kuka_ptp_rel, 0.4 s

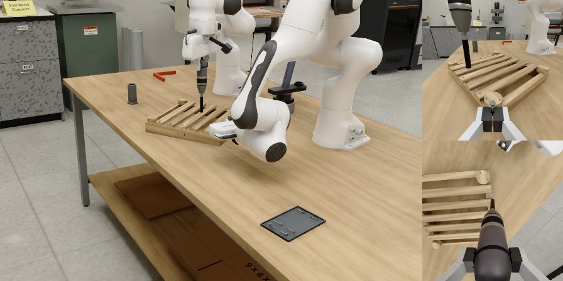R joints 28 26 24 92 -11 65 -65, 502 149 289, -1 1 -100, 87 50 0, 35. L joints -30 33 13 133 65 90 16, 461 272 119, -9 -100 0, -100 9 0, 2. Camera 1286 1488 658, -49 -79 -38, -86 52 3

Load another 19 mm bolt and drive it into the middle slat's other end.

R: PTP_REL {A1 7.44, A2 7.20, A3 1.21, A4 -15.41, A5 -2.78, A6 9.13, A7 2.43}
R: GRIP(0.0)
L: GRIP(0.0)
